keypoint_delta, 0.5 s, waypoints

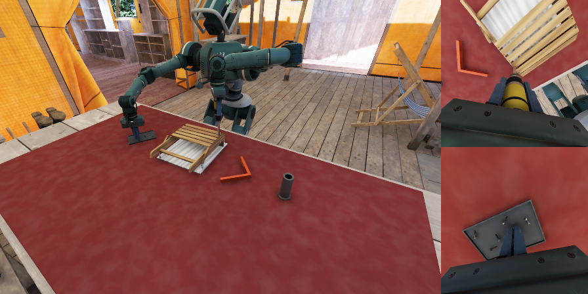R -486 583 954, 0 100 0, -97 0 -25, 2. L -19 385 839, -1 100 0, -18 0 98, 34. Base. Camera 598, -1 57 82, 100 2 0

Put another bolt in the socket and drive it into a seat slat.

R503484500505499500497500497 L500500500506500466494500534
